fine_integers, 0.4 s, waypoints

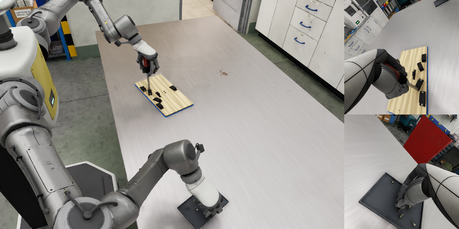R 562 -493 5, 3 2 -100, 45 -89 0, 0, tips 19 45 122, 20 57 122, 7 48 70, -11 45 62. L 531 184 123, -2 2 -100, -77 64 2, 19, tips 15 -30 133, 26 -64 135, 7 -66 134, -11 -46 60. Base. Camera 327 -848 794, 22 70 -67, 95 -30 0
56229,-49340,517,-30428,-7304,-552,0,1880,4511,12178,1961,5717,12236,707,4828,6957,-1062,4528,6219,53075,18369,12332,13264,-28415,-382,1894,1528,-3026,13348,2612,-6443,13494,674,-6637,13386,-1123,-4621,6008,0,0,0

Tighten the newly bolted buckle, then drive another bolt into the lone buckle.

56220,-49339,361,-30422,-7299,-528,45,1679,4903,12067,1986,5447,12170,703,4787,6960,-1058,4443,6273,53075,18360,11956,13260,-28409,-392,440,828,-5825,12348,2328,-5127,13000,649,-5624,12978,-1119,-4536,6066,-1,0,0
